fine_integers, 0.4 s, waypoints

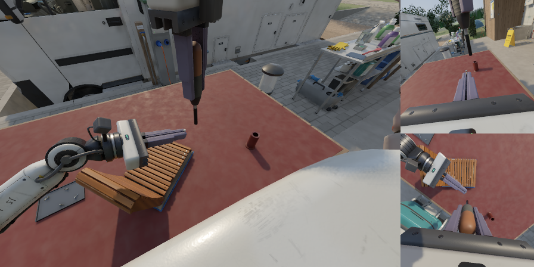R 392 -136 385, 0 0 -100, 57 -82 0, 33. L 411 -94 225, 8 -94 -32, -100 -6 -7, 2. Base. Head -25 50. Camera 140 -33 552, 58 -27 -77, -42 -91 0
39158,-13567,38513,29976,9302,-47,3309,41137,-9350,22536,14791,-14615,11359,179,0,0,0,-4376,8722

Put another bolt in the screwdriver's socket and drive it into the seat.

39156,-13548,38671,29972,9301,-35,0,38321,-12628,24208,13944,-12818,11831,44,-17,1,0,-4369,8723
